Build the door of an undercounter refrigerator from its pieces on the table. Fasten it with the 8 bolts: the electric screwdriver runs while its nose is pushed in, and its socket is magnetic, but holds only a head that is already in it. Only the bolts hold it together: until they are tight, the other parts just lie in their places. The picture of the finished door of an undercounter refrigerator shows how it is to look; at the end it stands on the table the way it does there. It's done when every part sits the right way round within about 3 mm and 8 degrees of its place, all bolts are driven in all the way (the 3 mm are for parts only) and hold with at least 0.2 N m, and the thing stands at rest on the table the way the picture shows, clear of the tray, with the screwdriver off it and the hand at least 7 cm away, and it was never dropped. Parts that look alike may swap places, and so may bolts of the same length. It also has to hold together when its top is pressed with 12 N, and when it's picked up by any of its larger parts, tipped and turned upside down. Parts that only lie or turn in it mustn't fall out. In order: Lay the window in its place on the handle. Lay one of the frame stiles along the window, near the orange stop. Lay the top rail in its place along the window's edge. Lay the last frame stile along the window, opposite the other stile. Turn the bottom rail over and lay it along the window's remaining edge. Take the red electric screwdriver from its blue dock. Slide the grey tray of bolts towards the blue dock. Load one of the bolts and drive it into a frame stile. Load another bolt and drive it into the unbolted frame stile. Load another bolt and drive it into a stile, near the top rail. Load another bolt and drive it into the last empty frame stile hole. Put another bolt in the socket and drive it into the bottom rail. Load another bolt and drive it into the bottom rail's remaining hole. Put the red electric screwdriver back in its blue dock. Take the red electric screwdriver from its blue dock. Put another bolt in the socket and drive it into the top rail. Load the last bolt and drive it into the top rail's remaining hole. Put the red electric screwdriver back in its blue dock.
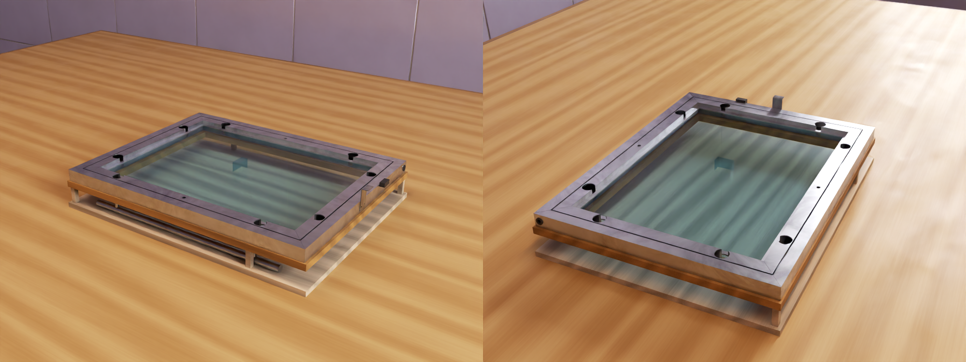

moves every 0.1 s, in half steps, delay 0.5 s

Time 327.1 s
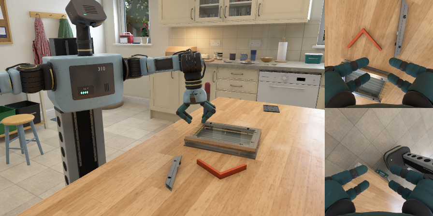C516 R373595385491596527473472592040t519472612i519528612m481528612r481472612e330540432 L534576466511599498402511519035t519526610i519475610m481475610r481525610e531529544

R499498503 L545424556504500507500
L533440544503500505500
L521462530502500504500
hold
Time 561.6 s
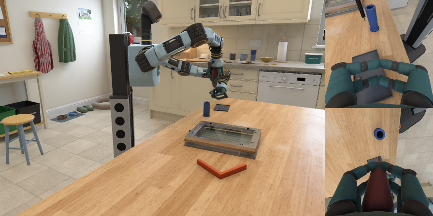C516 R581567627502599515419492558007t519488629i519512629m481510628r481489629e539500555 L594607663462570439423514563000t519508605i519495602m481494603r481506603e538560711

R463510384491468500500i503481490m503484492r503520490 L527526500530518470500
R458508387490468498500i503481490m503485492r503520490 L512526501514508484500
R452508388490470498500i503481490m503485492r503520490e440512423
R452508388492470497500i503481490m503484492r503520490
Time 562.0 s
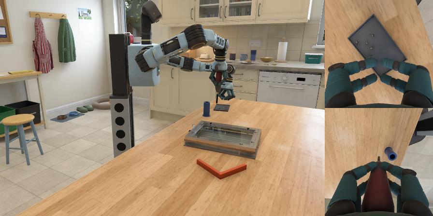C516 R581569606499600510408495538007t519488629i519512629m481510628r481489629e536502541 L609611665491598485449508586006t519512608i519489608m481489608r481511608e543552706

R450508389493470499500i503481490m503485492r503520490
R451508390493472499500i503481490m503485492r503520490
R454508391491472500500i503481490m503485492r503520490
R457508403491476500500i503481490m503485493r503520490
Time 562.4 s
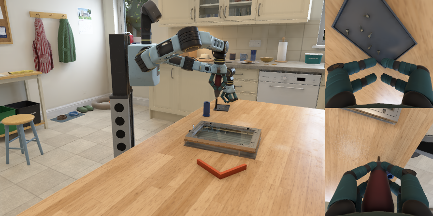C516 R575571586499600505402498520007t519488629i519512629m481510628r481489629e528504526 L614616665507600502459501591007t519512609i519488609m481488609r481511609e544551704

R466504421493478499500i503481490m503485493r503520490e441528462
R475502445496484500500i503481490m503485493r503520490
R484500468i503481490m503485492r503520490
R490498485t499511495i503481490m503485492r503520490
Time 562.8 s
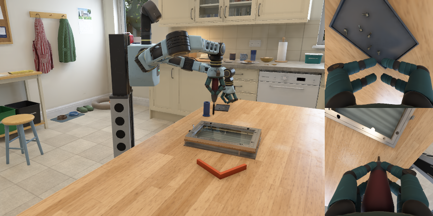C516 R567573567500600501400500503007t519488629i519512629m481510628r481489629e515509512 L614616665508600503459501591007t519512609i519488609m481488609r481511609e544551704

Ri503481490m503485492r503520490
Ri503481490m503485493r503520490
R498496501497500499500i503481490m503485493r503520490
Ri503481490m503485493r503520490
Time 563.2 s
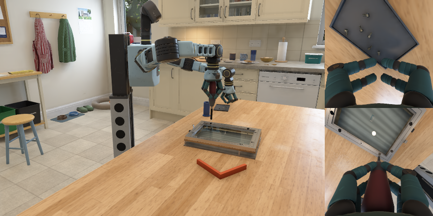C516 R562575554501600498400500491007t519489629i519512629m481510628r481489629e504515504 L614616665508600503459501591007t519512609i519488609m481488609r481511609e544551704

Ri503481490m503485492r503520489
Ri503481490m503485492r503520489
Ri503481490m503485492r503520490
Ri503481490m503485493r503520490
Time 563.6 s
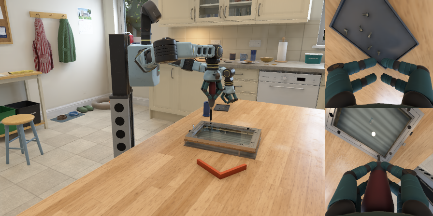C516 R561575552500600498400500490007t519489629i519512629m481510628r481489629e502516503 L614616665508600503459501591007t519512609i519488609m481488609r481511609e544551704

Ri503481490m503485493r503520490
Ri503481490m503485493r503520490
Ri503481490m503485492r503520489
Ri503481490m503485492r503520489
Ri503481490m503485492r503520490
Ri503481490m503485493r503520490
Ri503481490m503485493r503520490
Ri503481490m503485492r503520489
Ri503481490m503485492r503520489
Ri503481490m503485492r503520489
Ri503481490m503485493r503520490
Ri503481490m503485493r503520490
Ri503481490m503485492r503520489
Ri503481490m503485492r503520489
Ri503481490m503485492r503520489
Ri503481490m503485493r503520490
Ri503481490m503485493r503520490
Ri503481490m503485492r503520489
Ri503481490m503485492r503520489
Ri503481490m503485492r503520489
Ri503481490m503485492r503520489
Ri503481490m503485493r503520490
Ri503481490m503485493r503520490
R499500503i503481490m503485492r503520489
R500508504i503481490m503485492r503520489
R498512505i503481490m503485492r503520489
R498514505i503481490m503485492r503520489
R497510504i503481490m503485493r503520490
R496508502i503481490m503485493r503520490
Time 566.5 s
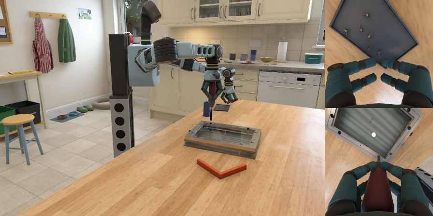C516 R561575552500600497400500490007t519489629i519512629m481510628r481489629e502515503 L614616665508600503459501591007t519512609i519488609m481488609r481511609e544551704

R496506502i503481490m503485492r503520489
R496504502i503481490m503485492r503520489
R497504504i503481490m503485492r503520489
R497502504i503481490m503485492r503520489
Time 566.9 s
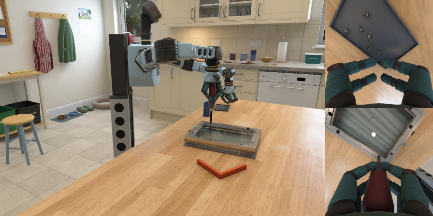C516 R562578553500600497400500490007t519489629i519512629m481510628r481489629e503516504 L614616665508600503459501591007t519512609i519488609m481488609r481511609e544551704

R497502504i503481490m503485493r503520490
Ri503481490m503485493r503520490
Ri503481490m503485492r503520489
R498498501i503481490m503485492r503520489
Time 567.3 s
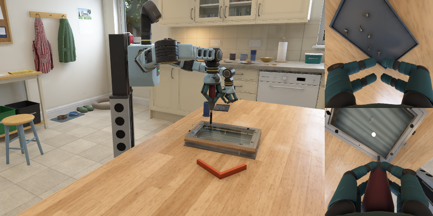C516 R562579553500600497400500490007t519489629i519512629m481510628r481489629e503516504 L614616665508600503459501591007t519512609i519488609m481488609r481511609e544551704

Ri503481490m503485492r503520489
Ri503481490m503485492r503520489
Ri503481490m503485493r503520490
Ri503481490m503485493r503520490
Ri503481490m503485492r503520489
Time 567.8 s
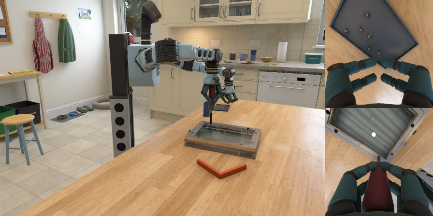C516 R562580553501600496400500490007t519489629i519512629m481510628r481489629e504516504 L614616665508600503459501591007t519512609i519488609m481488609r481511609e544551704

R498500501i503481490m503485492r503520489
R496504502i503481490m503485492r503520489
R498510501i503481490m503485493r503520490
R498514501i503481490m503485493r503520490
R498516501i503481490m503485493r503520490
R498514501i503481490m503485492r503520489
R496508502i503481490m503485492r503520489
R498508501i503481490m503485493r503520490
R498508501i503481490m503485493r503520490
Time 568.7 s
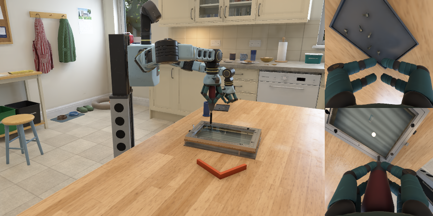C516 R562580553501600497400500490006t519489629i519511629m481510628r481489629e504516504 L614616665508600503459501591007t519512609i519488609m481488609r481511609e544551704

Ri503481490m503485493r503520490
Ri503481490m503485493r503520490
R498506501i503481490m503485493r503520490
Ri503481490m503485493r503520490
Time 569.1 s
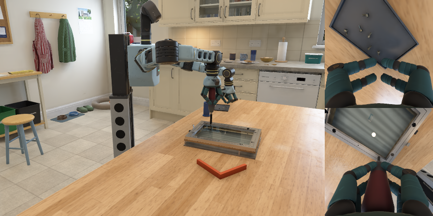C516 R562582553501600496400500490006t519489629i519512629m481510628r481489629e504517504 L614616665508600503459501591007t519512609i519488609m481488609r481511609e544551704

Ri503481490m503485493r503520490
R497506499i503481490m503485493r503520490
Ri503481490m503485493r503520490
Ri503481490m503485493r503520490
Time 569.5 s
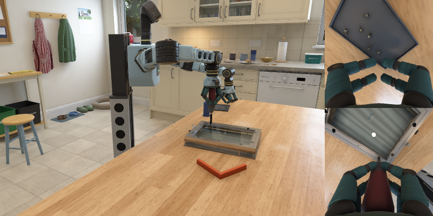C516 R562583553501600496400500490006t519489629i519512629m481510628r481489629e504517504 L614616666508600503459501591007t519512609i519488609m481488609r481511609e544551704

R498508501i503481490m503485493r503520490
Ri503481490m503485493r503520490
Ri503481490m503485493r503520490
Ri503481490m503485493r503520490
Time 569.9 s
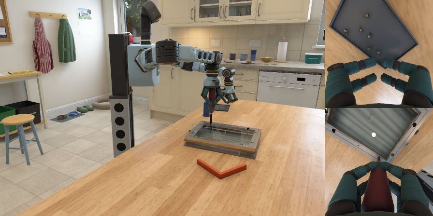C516 R562583553501600496400500490006t519489629i519512629m481510628r481489629e504517504 L614616666508600503459501591007t519512609i519488609m481488609r481511609e544551704

Ri503481490m503485493r503520490
Ri503481490m503485493r503520490
Ri503481490m503485493r503520490
Ri503481490m503485493r503520490
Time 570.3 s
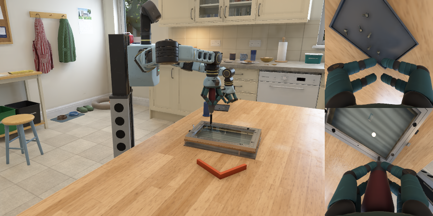C516 R562583553501600496400500490006t519489629i519512629m481510628r481489629e504517504 L614616666508600503459501591007t519512609i519488609m481488609r481511609e544551704

Ri503481490m503485493r503520490
Ri503481490m503485493r503520490
R497506499i503481490m503485492r503520490
R497508499i503481490m503485492r503520490
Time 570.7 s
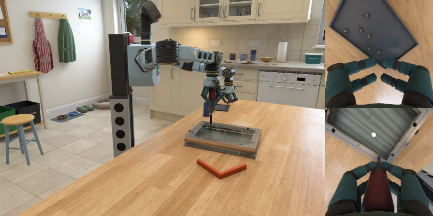C516 R562583553501600496400500490006t519489629i519512629m481510628r481489629e504517504 L614616666508600503459501591007t519512609i519488609m481488609r481511609e544551704

Ri503481490m503485493r503520490
R498508501i503481490m503485493r503520490
Ri503481490m503485493r503520490
Ri503481490m503485493r503520490
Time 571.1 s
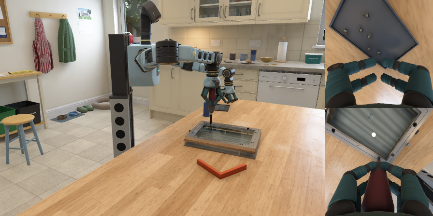C516 R562583553501600496400500490006t519489629i519512629m481510628r481489629e504517504 L614616666508600503459501591007t519512609i519488609m481488609r481511609e544551704

Rt498510496i503481490m503485493r503520490
Ri503481490m503485493r503520490
Rt498511495i503481490m503484492r503519490
Ri503481490m503484492r503519490
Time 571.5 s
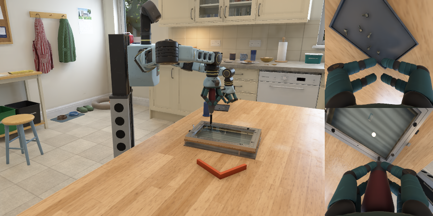C516 R562583553501600496400500490006t519489629i519512629m481510628r481489629e504517504 L614616666508600503459501591007t519512609i519488609m481488609r481511609e544551704

Ri503481490m503484492r503519490
Ri503481490m503484492r503520490
Ri503481490m503484492r503520490
Ri503481490m503484492r503520490
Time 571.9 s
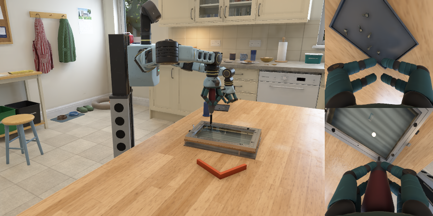C516 R562583553501600496401500490007t519489629i519512628m481510629r481489629e504517504 L614616666508600503459501591007t519512609i519488609m481488609r481511609e544551704

Ri503481490m503484492r503520490
Ri503481490m503484492r503520490
Ri503481490m503484492r503520490
Ri503481490m503484492r503520490
Ri503481490m503484492r503520490
Ri503481490m503484492r503520490
Ri503481490m503484492r503520490
Ri503481490m503484492r503520490
Ri503481490m503484492r503520490
Ri503481490m503484492r503520490
Ri503481490m503484492r503520490
Ri503481490m503484492r503520490
Ri503481490m503484492r503520490
Ri503481490m503484492r503520490
Ri503481491m503484492r503520490
Ri503481491m503484492r503520490
Ri503481491m503484492r503520490
Ri503481490m503484492r503520490
Ri503481490m503484492r503520490
Ri503481490m503484492r503520490
Ri503481490m503484492r503520489
Ri503481490m503484492r503520489
Ri503481491m503484492r503520490
Ri503481491m503484492r503520490
Ri503481491m503484492r503520490
Ri503481490m503484492r503520490
Ri503481490m503484492r503520490
Ri503481490m503484492r503520490
Ri503481491m503484492r503520490
Ri503481491m503484492r503520490
Ri503481491m503484492r503520490
Ri503481490m503484492r503520489
Ri503481490m503484492r503520490
Ri503481490m503484492r503520490
Ri503481491m503484492r503520490
Ri503481491m503484492r503520490
Ri503481491m503484492r503520490
Rt499510496i503481490m503484492r503520490
Ri503481490m503484492r503520490
Ri503481490m503484492r503520489
Rt498510496i503481490m503484492r503520489
Ri503481490m503484492r503520489
Ri503481490m503484492r503520489
Ri503481491m503484492r503520490
Ri503481491m503484492r503520490
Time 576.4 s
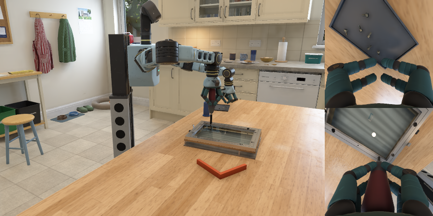C516 R562583553501600496400500490007t519489629i519512629m481510628r481489629e504517504 L614616666508600503459501591007t519512609i519488609m481488609r481511609e544551704

Ri503481491m503484492r503520490
Ri503481490m503484492r503520489
Ri503481490m503484492r503520489
Ri503481490m503484492r503520489
Ri503481491m503484492r503520490
Ri503481491m503484492r503520490
Ri503481491m503484492r503520490
Ri503481490m503484492r503520489
Ri503481490m503484492r503520489
Ri503481491m503484492r503520490
Ri503481491m503484492r503520490
Ri503481491m503484492r503520490 L498504501
R498502501i503481490m503484492r503520489 L500514500
R498498501i503481490m503484492r503520489 L500524500500498500500
R498490501i503481491m503484492r503520490 L500526500
R496480500i503481491m503484492r503520490 L498524501
R496470500i503481490m503484491r503520489 L498520501
R497456504502498499500i503481490m503484492r503520489 L498518501
R500442509502492499500i503481490m503484492r503520489
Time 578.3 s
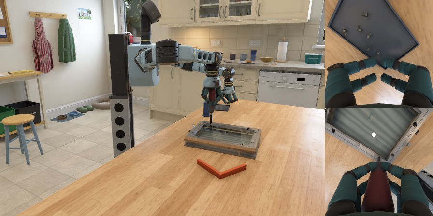C516 R562583553501600496400500490007t519489629i519512629m481510628r481489629e504517504 L614617666508600503459501591007t519512609i519488609m481488609r481511609e544552703

R505438520503484496500i503481490m503484492r503520489 Lr500501501
R510448533505474496500i503481490m503484492r503520489
R512458548505466493500i503480490m503484492r503520489 Lt500500501r500502502
R511464555505460493500i503480490m503484492r503520489
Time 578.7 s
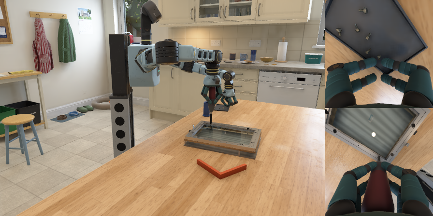C516 R562580553500600497400500490007t519489629i519512629m481510628r481489629e504517504 L615622665508600503458501591007t519512609i519488609m481488609r481511609e544553702

R512468556505458491500i503480490m503484492r503520489 Li500499501r500502503
R513470558506458490500i503481490m503484492r503520489
R515472557507458492500i503481490m503484492r503520489 Lt500501501r500503503
R515470557507458492500i503480490m503484492r503520489e526478521
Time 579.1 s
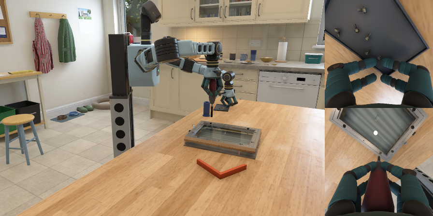C516 R563571556503600499402502480007t519489629i519512629m481510628r481489629e504515504 L615622665508600503458501591007t519512608i519488609m481488609r481511608e544554701

R514470556507458492500i503480490m503484492r503520489 Li500499501r500503503
R514470556506460490500i503480490m503484492r503520489 Lr500503504
R514470556507460492500i503480490m503484492r503520489
R516470555507458492500i503480490m503484492r503520489 Lr500504504
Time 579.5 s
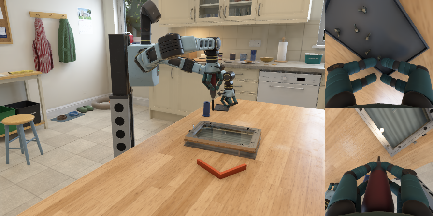C516 R565566566507600503410508457007t519489629i519512629m481510628r481489629e508511507 L615622665508600503459501591007t519512609i519488609m481488609r481511608e544554701

R516470555507458492500i503480490m503484492r503520489 Lt500501501r500504504
R516470555506458490500i503480490m503484492r503520489
R515470553508460489500i503480490m503484492r503520490 Li500499501
R515472548507462492500i503480490m503484492r503520490
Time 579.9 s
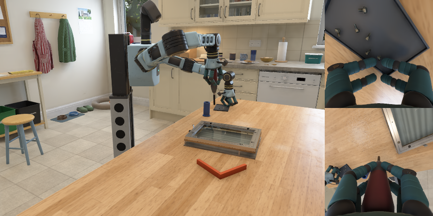C516 R568561576510599509424514436007t519489629i519512629m481510628r481489629e512508511 L615622665508600503459501591007t519512609i519488609m481488609r481511608e544554701

R510476539505468493500i503480490m503484492r503520489e517490521 Lr500505505
R507482528505478496500i503480490m503484492r503520489
R503490516503488496500i503480490m503484492r503520489
R502494508i503480490m503484492r503520490
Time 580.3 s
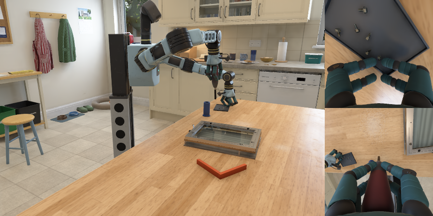C516 R570556585512598516443520420007t519489629i519512629m481510628r481489629e517506515 L615622665508600503459501591008t519512609i519488609m481488609r481511608e544554701

Ri503480490m503484492r503520490
Ri503480490m503484492r503520490
Ri503480490m503484492r503520489 Lr500505505
Ri503480490m503484492r503520489
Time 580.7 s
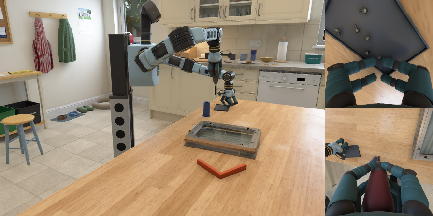C516 R572553591512597521458524412007t519489629i519512629m481510628r481489629e520505518 L615622665508600503459501591008t519512609i519488609m481488609r481511608e544554701

Ri503480490m503484492r503520489 Lr500506505
Ri503480490m503484492r503520490
Ri503480490m503484492r503520490
Ri503480490m503484492r503520489 Li500499500
Ri503480490m503484492r503520489
Ri503480490m503484492r503520489 Lr500506506
Ri503480490m503484492r503520490
Ri503480490m503484492r503520490 Li500501500
Ri503480490m503484492r503520490 Lr500507506
Ri503480490m503484492r503520489 Lt500500499
Ri503480490m503484492r503520489
Ri503480490m503484492r503520489
Ri503480490m503484492r503520490
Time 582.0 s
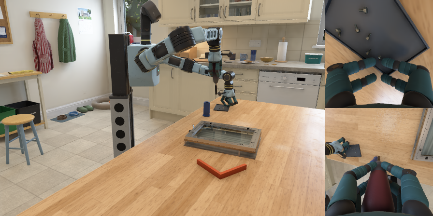C516 R573553592512597521460525412007t519489629i519512629m481510628r481489629e520504518 L615622665508600503459501591008t519512609i519488609m481488609r481512609e544554701

Ri503480490m503484492r503520490 Lt500495500i500505500m500505500r500498503
Ri503480490m503484492r503520490 Lr500496501
Ri503480490m503484492r503520489 Li500505500r500496501
Ri503480490m503484492r503520489 L498506501500500500500t500495500i500505500m500505500r500496501
Ri503480490m503484492r503520490 Lt500499500i500501500m500501500r500500501
Ri503480490m503484492r503520490 Lt500498499i500504498m500504497r500497498
Ri503480490m503484492r503520490 Lt500498499i500504498m500505497r500496498
Ri503480490m503484492r503520489 Lm500505497
Ri503480490m503484492r503520489
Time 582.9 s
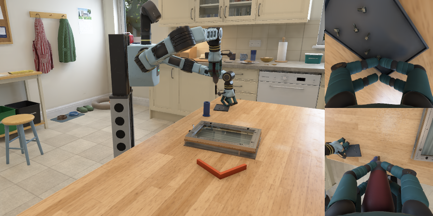C516 R573553592512597521460525412007t519489629i519512629m481510628r481489629e520504518 L615622666508600503458501591000t519508609i519493609m481492609r481508608e544554702

Ri503480490m503484492r503520490 Lt500498499i500503498m500505497r500496498
Ri503480490m503484492r503520490 L497500499i500504498
Ri503480490m503484492r503520490 L497498499t500497499i500504497m500506496r500495497
Ri503480489m503484492r503520489 L497494499t500497498i500505496m500507495
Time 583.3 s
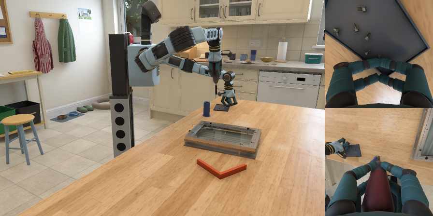C516 R573553592512597521460525412007t519489629i519512629m481510628r481489629e520504518 L615623666508600503458501591000t519505608i519496608m481494609r481506607e544554701

Ri503480489m503484492r503520489 L497492499r500494496
Ri503480490m503484492r503520489 L496488502t500496497i500506495m500508494r500493495
Ri503480490m503484492r503520490 L496486502i500507495m500508494r500492495
Ri503480490m503484492r503520490 L496486502m500509493
Ri503480489m503484492r503520489 L496490502t500496497r500492494
Ri503480489m503484492r503520489 L498492501
Ri503480489m503484492r503520489
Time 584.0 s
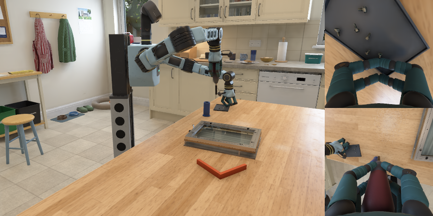C516 R573553592512597521460525412007t519489629i519512629m481510628r481489629e520504518 L615622665508600503458501591000t519505608i519496607m481495609r481506608e544554702

Ri503480490m503484492r503520490
Ri503480490m503484492r503520490
Ri503480489m503484492r503520489
Ri503480489m503484492r503520489
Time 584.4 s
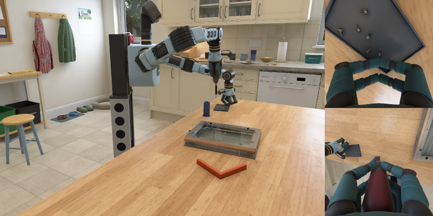C516 R573553592512597521460525412007t519489629i519512629m481510628r481489629e520504518 L615620665508600503458501591000t519504608i519497607m481495609r481505608e544553702

Ri503480489m503484492r503520489
Ri503480489m503484492r503520489
Ri503480489m503484492r503520489
Ri503480489m503484492r503520489
Ri503480489m503484492r503520489
Ri503480489m503484492r503520489
Ri503480489m503484492r503520489
Ri503480489m503484492r503520489
Ri503480489m503484492r503520489
Ri503480489m503484492r503520489
Ri503480489m503484492r503520489
Ri503480489m503484492r503520489
Ri503480489m503484492r503520489
Ri503480489m503484492r503520489
Ri503480489m503484492r503520489
Ri503480489m503484492r503520489 L496494502m500508494r500493495
Ri503480489m503484492r503520489 L494482501t500500499i500502498m500503497r500497498
Ri503480489m503484492r503520489 L494474501t500505500i500495500m500497499r500503500
Ri503480489m503484492r503520489 L496478500t500507501i500491501m500494500r500506501
Ri503480489m503484492r503520489 Lm500494500r500506501
Ri503480489m503484492r503520489
Ri503480489m503484492r503520489 Li500498501
